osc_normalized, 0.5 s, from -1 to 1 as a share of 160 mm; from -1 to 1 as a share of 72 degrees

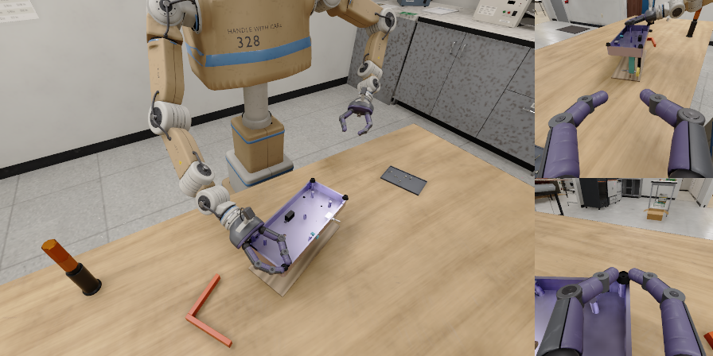R 646 -268 154, 90 34 -27, 35 -94 -1, 10, tips 0 -14 146, 0 13 147. L 337 222 190, 55 -78 -31, -82 -57 0, 39, tips 0 28 146, 0 -27 146. Base. Camera 911 -445 717, -65 35 -68, 49 87 -2

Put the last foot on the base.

[0.000, 0.000, -0.015, 0.000, 0.000, 0.000, 1.00, 0.000, 0.000, 0.000, 0.000, 0.000, 0.000, 0.000, 0.000, 0.000, 0.000, 0.000, 0.000, 0.38, 0.000, 0.000, 0.000, 0.000, 0.000, 0.000, 0.000, 0.000, 0.000]
